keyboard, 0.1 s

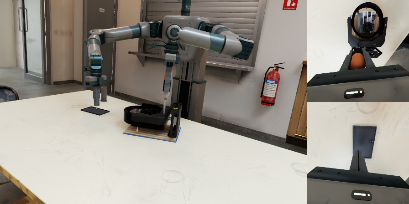R -305 417 1418, 6 100 -6, 56 2 83, 2. L 83 234 1141, -2 100 0, 7 0 100, 35. Base. Camera 475, 2 26 97, 100 -8 0

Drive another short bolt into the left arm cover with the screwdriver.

R> r5 w1 k1 q6 x1 L> x10
